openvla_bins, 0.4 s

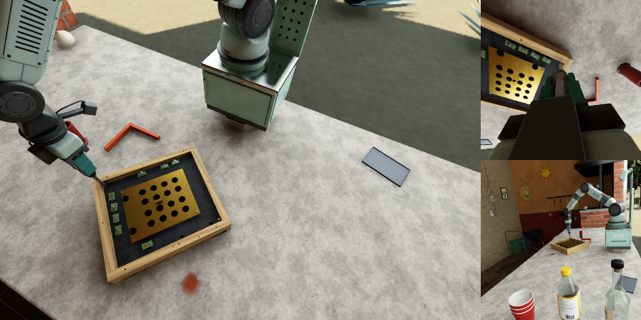R -388 15 536, -7 55 83, -88 -42 21, 29. Camera 644, 6 -54 -84

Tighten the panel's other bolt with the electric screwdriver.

128 128 128 128 128 128 0
